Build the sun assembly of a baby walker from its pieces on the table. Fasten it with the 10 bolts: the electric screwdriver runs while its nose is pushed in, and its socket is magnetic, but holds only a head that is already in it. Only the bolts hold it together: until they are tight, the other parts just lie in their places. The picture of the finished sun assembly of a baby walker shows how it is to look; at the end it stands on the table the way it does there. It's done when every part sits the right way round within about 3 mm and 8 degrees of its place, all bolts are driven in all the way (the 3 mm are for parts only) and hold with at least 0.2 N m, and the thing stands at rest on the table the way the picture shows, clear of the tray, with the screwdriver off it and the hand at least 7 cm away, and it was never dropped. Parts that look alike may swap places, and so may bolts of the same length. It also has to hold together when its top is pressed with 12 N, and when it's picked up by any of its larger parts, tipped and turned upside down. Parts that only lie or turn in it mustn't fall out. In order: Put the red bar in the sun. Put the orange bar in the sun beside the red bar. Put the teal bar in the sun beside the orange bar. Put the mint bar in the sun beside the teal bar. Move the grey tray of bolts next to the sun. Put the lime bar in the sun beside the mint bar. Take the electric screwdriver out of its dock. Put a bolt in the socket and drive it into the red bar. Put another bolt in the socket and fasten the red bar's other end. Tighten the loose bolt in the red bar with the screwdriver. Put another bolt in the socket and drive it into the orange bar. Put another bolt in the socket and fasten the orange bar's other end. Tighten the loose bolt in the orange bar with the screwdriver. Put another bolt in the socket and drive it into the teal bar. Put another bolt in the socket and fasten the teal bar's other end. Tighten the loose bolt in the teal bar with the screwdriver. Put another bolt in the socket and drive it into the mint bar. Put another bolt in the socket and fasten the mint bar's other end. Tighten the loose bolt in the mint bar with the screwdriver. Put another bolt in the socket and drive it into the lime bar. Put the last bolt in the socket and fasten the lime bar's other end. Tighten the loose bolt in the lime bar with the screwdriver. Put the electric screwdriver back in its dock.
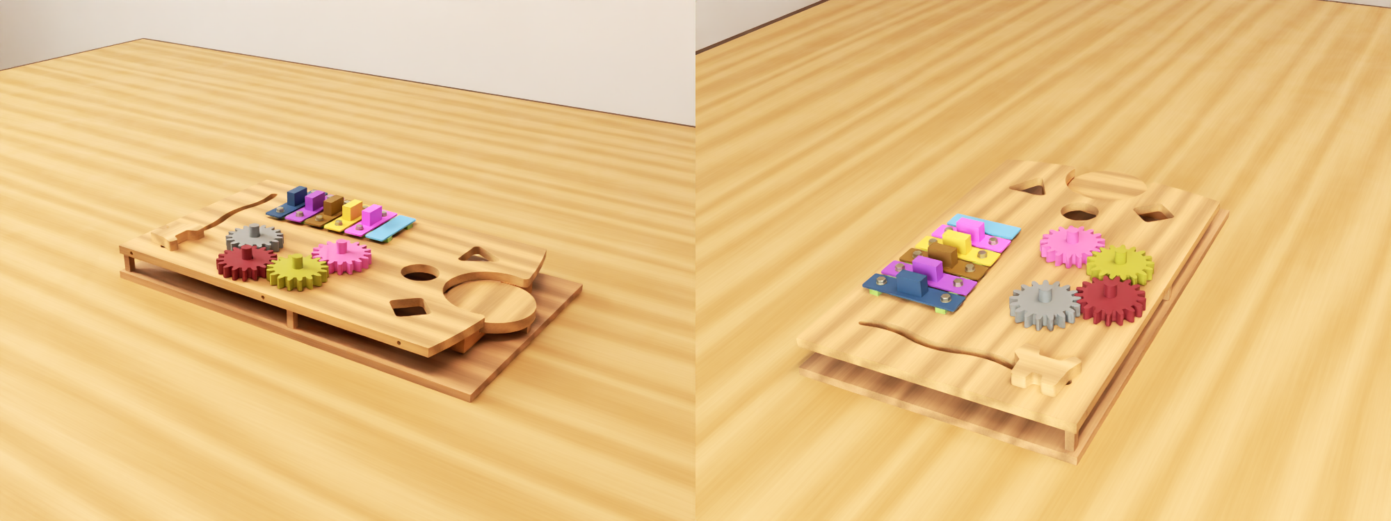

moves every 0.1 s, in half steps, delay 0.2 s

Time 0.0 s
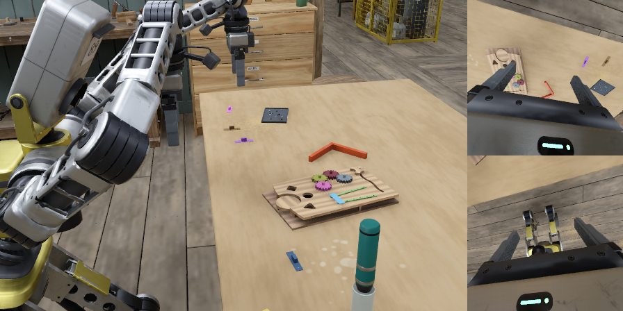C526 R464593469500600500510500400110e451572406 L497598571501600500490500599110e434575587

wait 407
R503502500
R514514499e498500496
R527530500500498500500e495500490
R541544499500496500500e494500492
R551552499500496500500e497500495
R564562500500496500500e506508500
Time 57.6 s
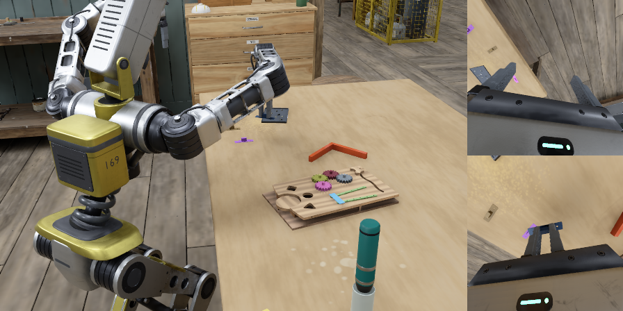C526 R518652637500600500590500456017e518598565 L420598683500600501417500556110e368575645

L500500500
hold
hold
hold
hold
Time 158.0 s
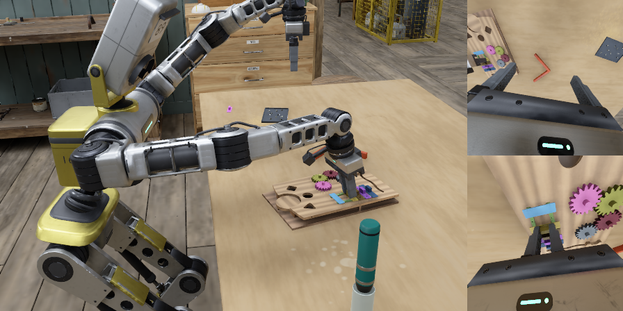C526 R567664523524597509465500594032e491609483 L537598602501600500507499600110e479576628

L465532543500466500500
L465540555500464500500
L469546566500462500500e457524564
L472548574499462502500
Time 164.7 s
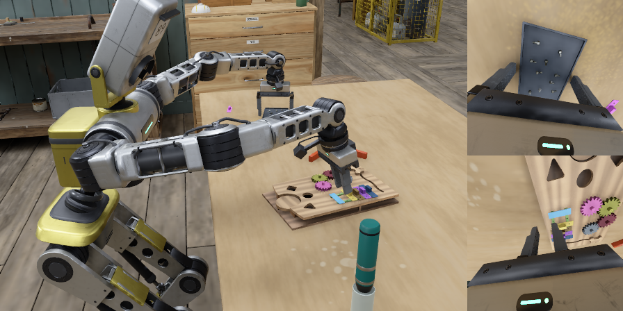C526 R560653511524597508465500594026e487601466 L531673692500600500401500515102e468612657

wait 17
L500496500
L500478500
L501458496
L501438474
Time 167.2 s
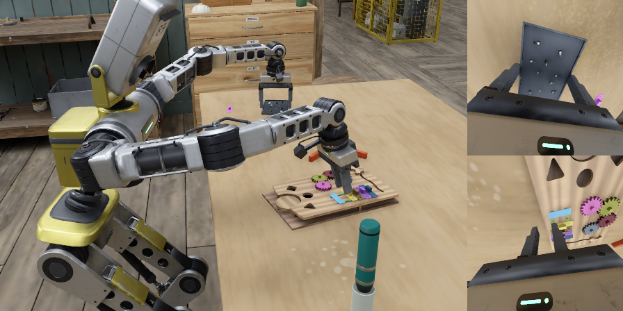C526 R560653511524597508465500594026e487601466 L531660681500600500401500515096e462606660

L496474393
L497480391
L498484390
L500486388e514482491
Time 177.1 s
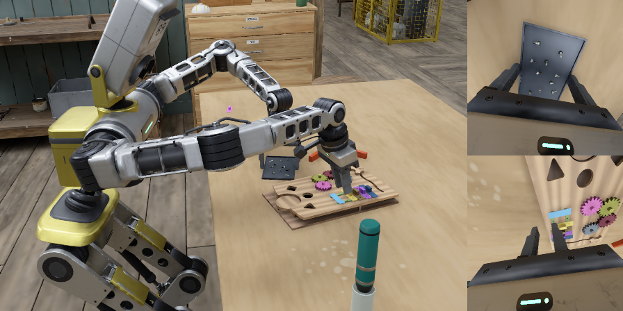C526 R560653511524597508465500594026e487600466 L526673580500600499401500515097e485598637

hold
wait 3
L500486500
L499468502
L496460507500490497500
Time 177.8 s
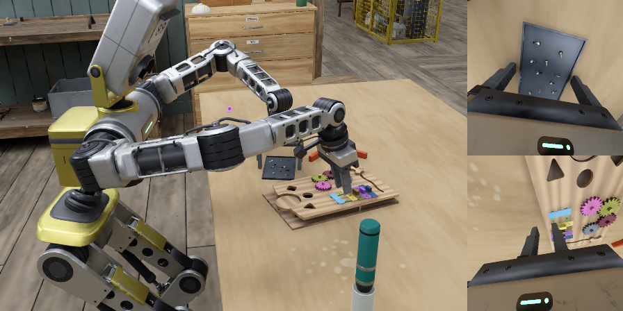C526 R560653511524597508465500594026e487600466 L525673580500600499401500515110e485598637

L497462516498478493500
L492464533498470490500
L483466549498466490500e451486547
L475470568496466489500
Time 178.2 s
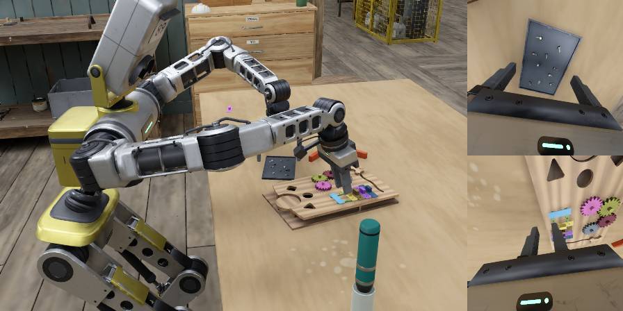C526 R560653511524597509465500594026e487600466 L525664583504600499400504504110e480595642

L470472583496468489500
L468476591497470492500
L469480596495470493460
L468484597495472493460
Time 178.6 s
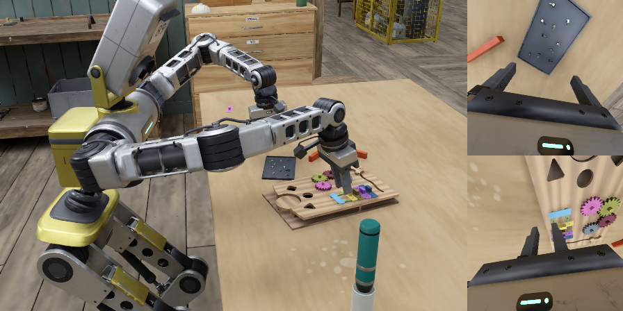C526 R560653511524597509465500594026e487601466 L519657599513599498403512479110e463597657

L464486599495474493460
L463488597497476495460
L465490597497476495474
L467492599497478495500
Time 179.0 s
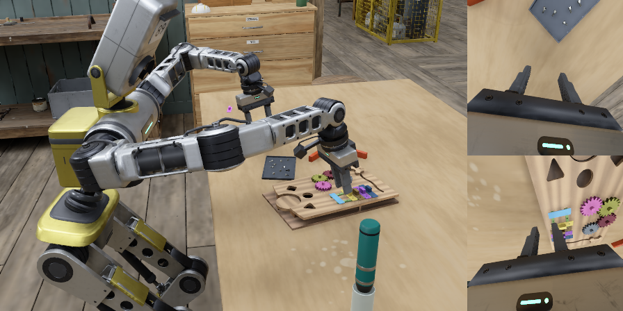C526 R560653511524597509465500594026e487601466 L510654623520598497412516456029e443611668

L467494599495478493500
L467496599495478493500e438572498
L466496600494478495500
L464498599494478495500
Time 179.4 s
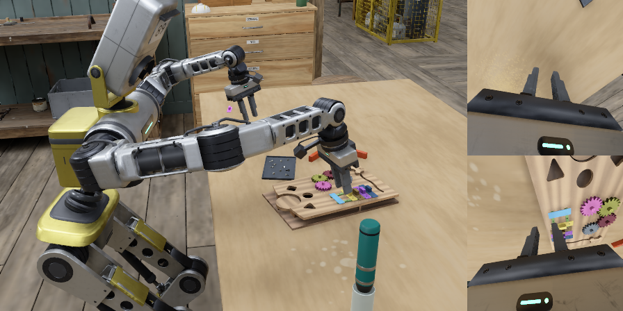C526 R560653511524597509465500594026e487601466 L504652641525597496420519442026e427628670

L463500597495478496500e445524489
L463500600494478495500e444504491
L466502603494478495500
L467504601492476493500e463500494
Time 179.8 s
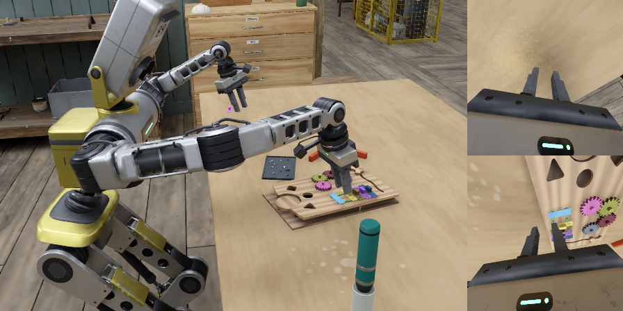C526 R560653511524597509465500594026e487600466 L495652665531595496434518427026e415634667

L468500600492476493500
L467502601492474493500
L470508601491474492500
L471514597488472492500e500506497
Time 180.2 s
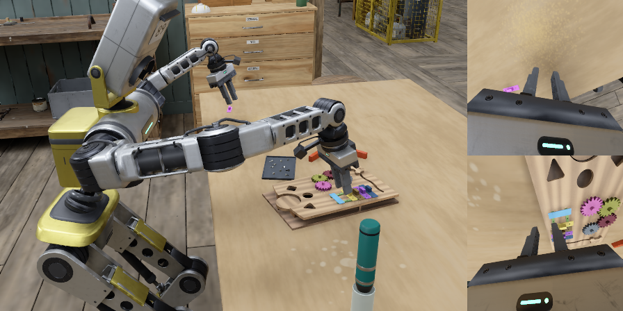C526 R560653511524597508465500594026e487601466 L488652685536593496447516417026e408635666

L476518591487470491500
L481522579487468491500
L486524565485468492500
L497524546484472491500
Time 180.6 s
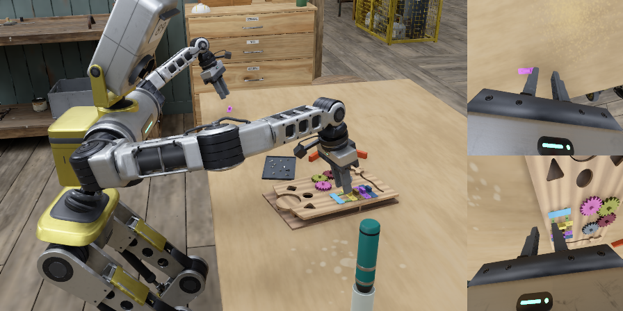C526 R560653511524597509465500594026e487600466 L482656706543590495468510406026e409635666

L506528527487474491500e504514498
L509526511491482495500
L510520501
L510510498
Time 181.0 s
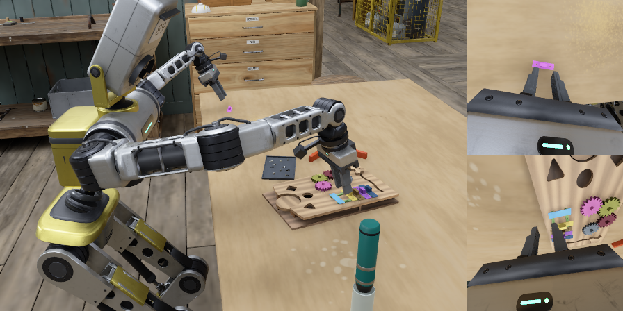C526 R560653511524597508465500594026e487601466 L481662714549587495488501401026e410637666

L506506500
L503504500
L503502500
hold
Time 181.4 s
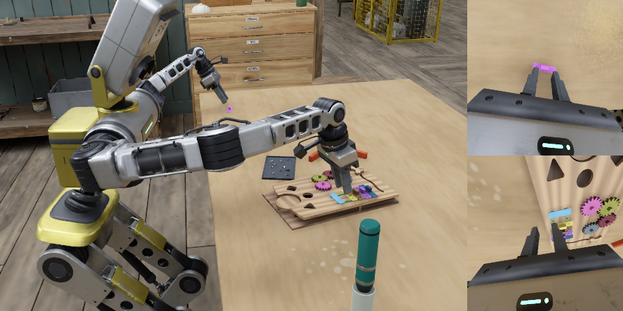C526 R560653511524597508465500594026e487601466 L483664714549587495489500401026e410637666

hold
L500502500
hold
hold
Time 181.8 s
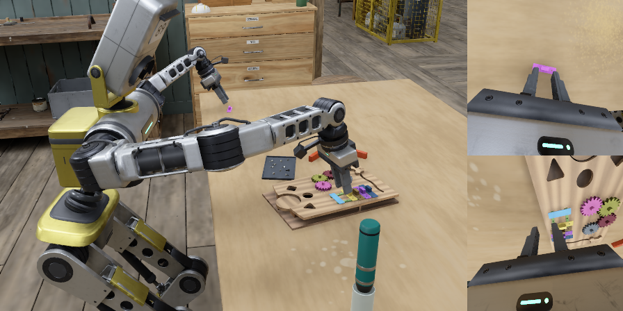C526 R560653511524597508465500594026e487601466 L483664714549587495489500401026e410637666

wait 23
L503506500
L510518501
L514524499
L513522498
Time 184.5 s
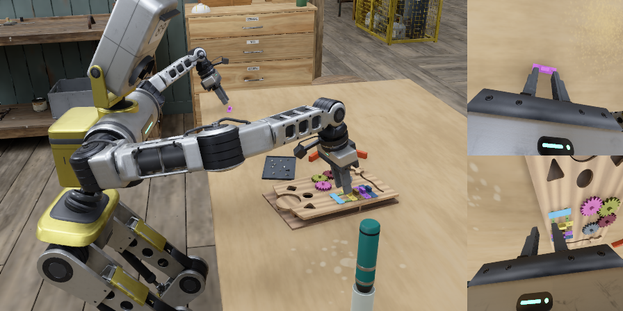C526 R560653511524597508465500594026e487601466 L484666714549587495489500401026e410637666

L508518497
L507512498
hold
L503502500
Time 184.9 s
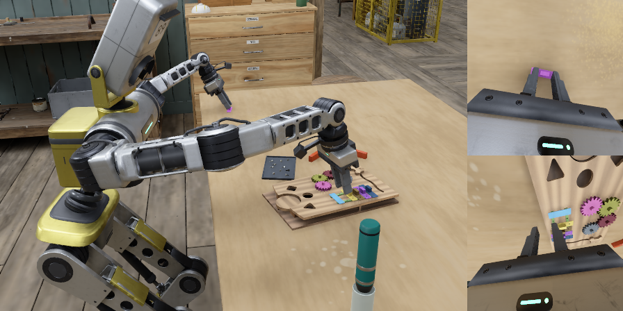C526 R560653511524597508465500594026e487601466 L486670714549587495489500401026e411637666

hold
L500502500
hold
L500502500
L500502500500500500486
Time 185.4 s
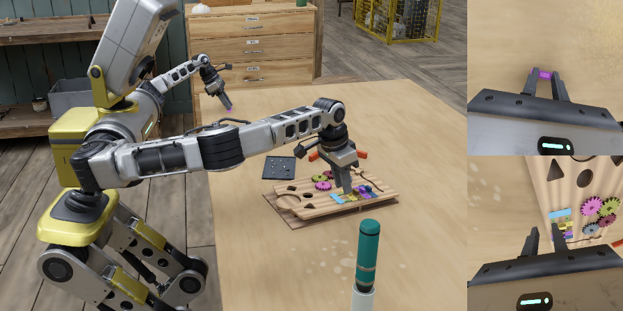C526 R560653511524597508465500594026e487601466 L487671714549587495489500401026e411637666

hold
hold
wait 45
R495500493 L499490502
R490498484 L499472502e507498501
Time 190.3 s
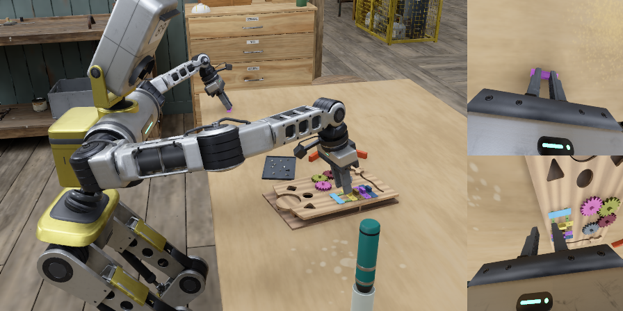C526 R560653511524597508465500594026e487601466 L487671714549587495489500401017e411637666

R484496473 L496458486502498501500
R479494463 L489452464502492501500
R474492454 L492454437500490500500
R471490445 L501462413499490502500e469520486
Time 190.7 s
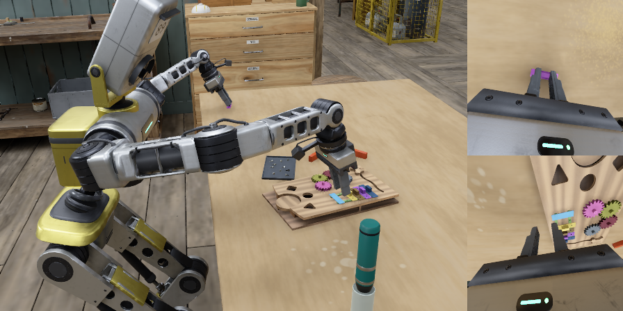C526 R556652505524597508465500594026e484599459 L485663710549587497492501400017e409638665

R468492440 L511470403499492502500
R465492437 L519476402500494500500
R466488436 L522482402497494500500e492508493
R466490436 L520484401497494500500
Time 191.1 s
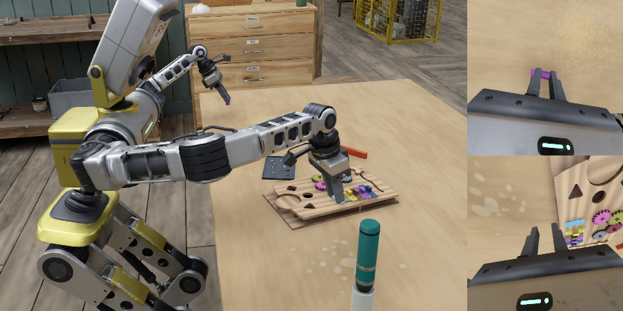C526 R550651494524597508465500594026e477598446 L487656693549587500498501400017e403641663

R466490438 L525484399500496500500e506500502
R466490441 L530486399499496502500
R467492447 L534488400497496500500e526486512
R470490452 L533490401498496499500
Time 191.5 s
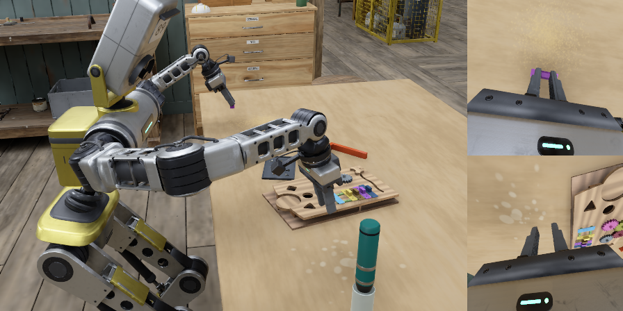C526 R543648480524597509465500594026e468598435 L492652671549587502503501400017e404640663

R474492456 L533490401500496500500
R479494460 L533492399499496502500e554466521
R482496466 L532490400498496499500
R486496474 L532488403498494499500
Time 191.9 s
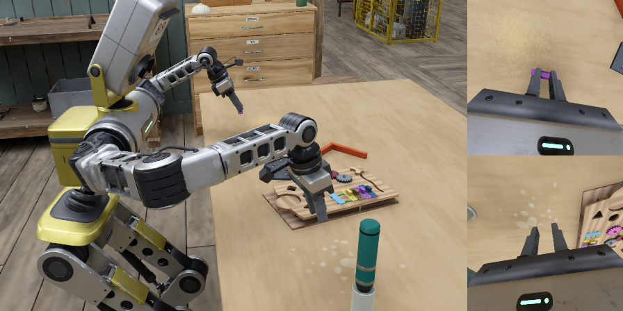C526 R536646470524597509465500594026e461599428 L500650649549587503506500400017e413634667

R490498478 L532490403
R493498481 L533492404500496500500
R495498488 L536494404500496500500
R497498495 L539494404500496500500
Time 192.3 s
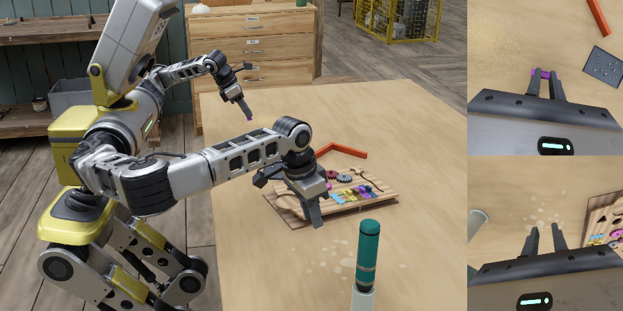C526 R534646464524597509465500594026e457599425 L507648627549587505510500400017e431620670

L541496405497496500500
L538496405498494499500
L538496405e600436441
L541498405500496500500
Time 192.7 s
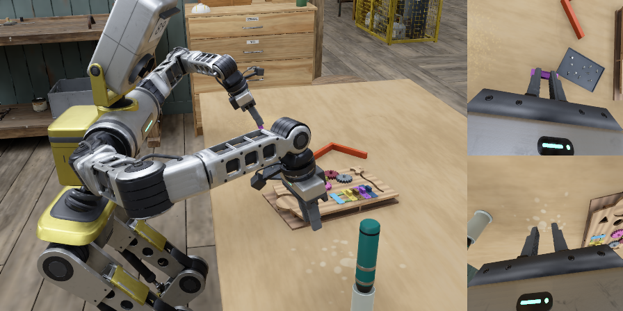C526 R533645463524597508465500594026e457599424 L515647606548587506513500401017e455604663

L539498407500496500500
L536498404498496499500
L539498404498496499500
L542498404498496499500e565472408
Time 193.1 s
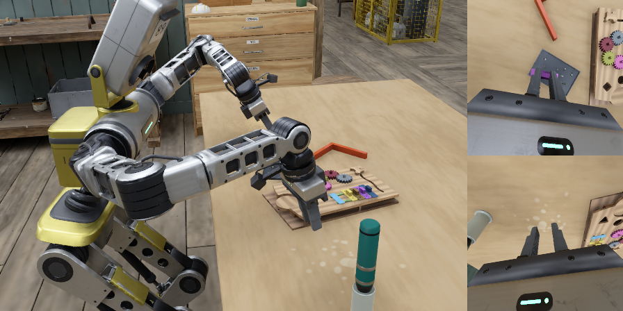C526 R533645463524597508465500594026e457600425 L525647582548587508517500401017e475594646

L543498405498496499500
L546500408500496500500
L549504407500496500500
L549506407498494499500
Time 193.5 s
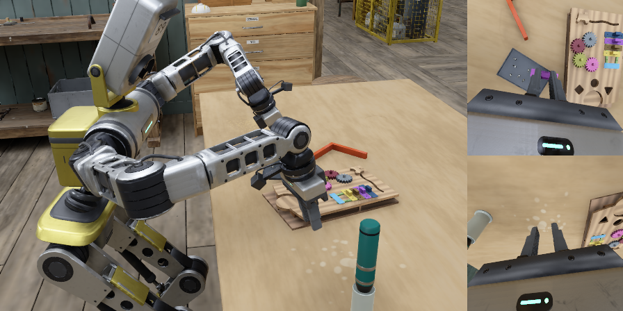C526 R533645463524597508465500594026e457600424 L535647561547587510521500402017e489589625

L551506409500494497500
L552508410500496497500
L552512413500494497500
L553514419501494498500
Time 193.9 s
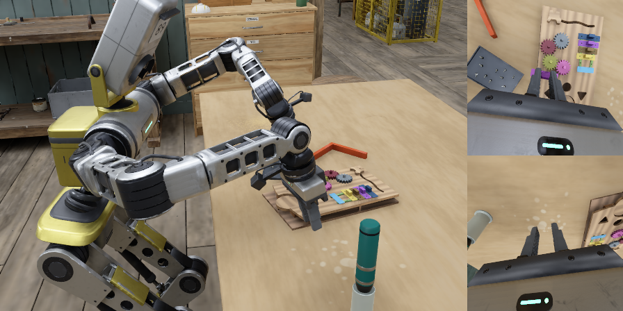C526 R533645463524597508465500594026e457600424 L546648541547587512525500403017e496592602

L552516429501494498500
L550520443500492497500
L547524461500492497500
L545526479500494497500
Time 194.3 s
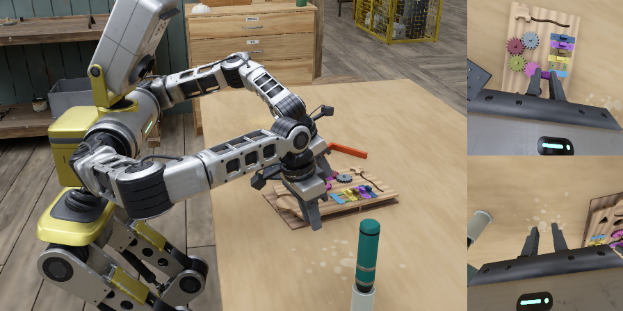C526 R533645463524597508465500594026e457600424 L556652524547587515531500405017e497599580

L533526492500496497500
L516522500
L505516504
L502510504500500500500
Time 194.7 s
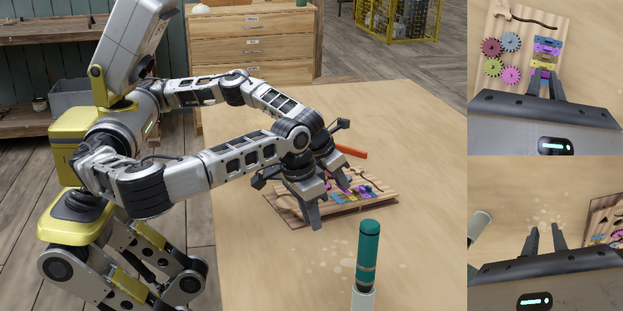C526 R533645463524597508465500594026e457600424 L563657521547587517534500406017e496605571

L500506503
L500504503
hold
L500502500
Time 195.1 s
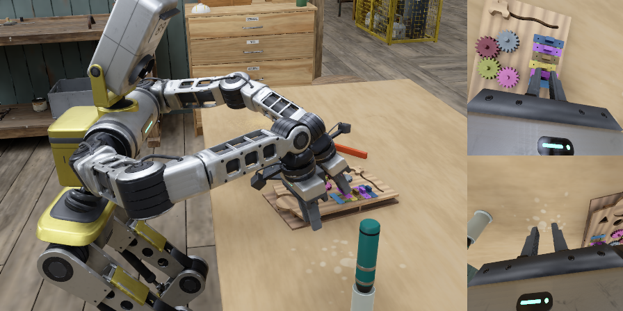C526 R533645463524597508465500594026e457600424 L563660521547586517534500406017e496606572

hold
L500500500
hold
hold
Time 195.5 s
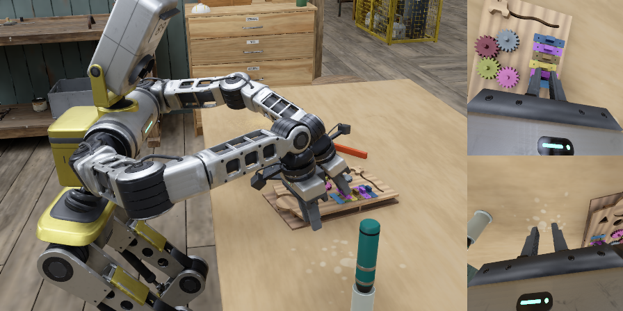C526 R533645463524597508465500594026e457600424 L563660521547586517534500406017e496606572

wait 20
L500502500
L497508503
L497514503501498498500
L499512502
L498508499
